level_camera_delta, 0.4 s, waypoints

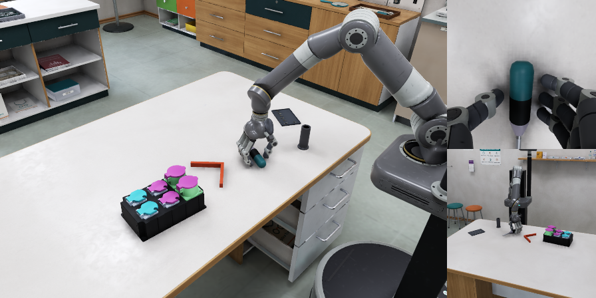R 143 887 1231, 0 100 0, -94 0 -33, 55, tips 0 -40 176, 30 38 178, 0 38 178, -30 38 178. Base. Camera 915, 1 57 82, 100 -1 0

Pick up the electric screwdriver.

R500501500500500500491t500505500i500495500m500495500r500495500
